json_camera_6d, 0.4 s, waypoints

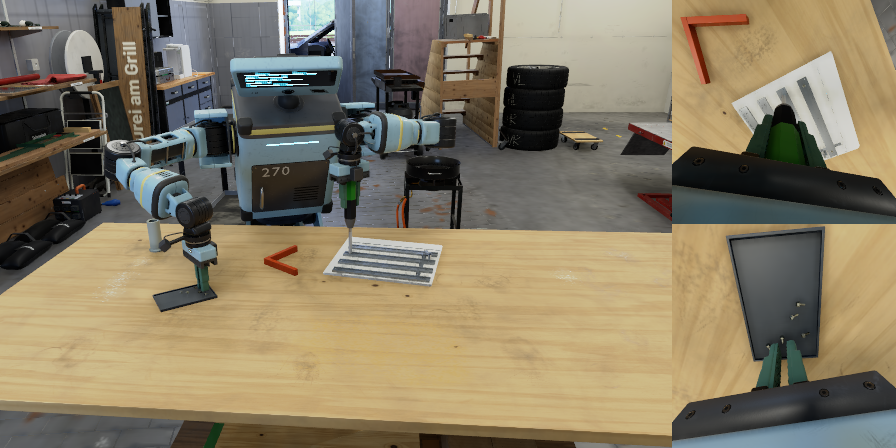R -356 163 1455, 2 93 36, -62 -27 74, 10. L 41 -63 1604, 2 93 36, 83 -21 52, 33. Base. Camera 681, -2 -94 -35
{"right": {"position": [-0.356, 0.163, 1.455], "rotation": [-0.785, 0.236, -0.572, -0.619, -0.268, 0.738], "gripper": 0.010}, "left": {"position": [0.041, -0.063, 1.604], "rotation": [-0.557, -0.287, 0.780, 0.831, -0.210, 0.516], "gripper": 0.033}, "base": [0.000, 0.000, 0.000]}

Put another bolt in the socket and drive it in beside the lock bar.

{"right": {"position": [-0.355, 0.173, 1.459], "rotation": [-0.792, 0.232, -0.565, -0.611, -0.265, 0.746], "gripper": 0.010}, "left": {"position": [0.041, -0.062, 1.605], "rotation": [-0.556, -0.287, 0.780, 0.831, -0.210, 0.516], "gripper": 0.000}, "base": [0.000, 0.000, 0.000]}
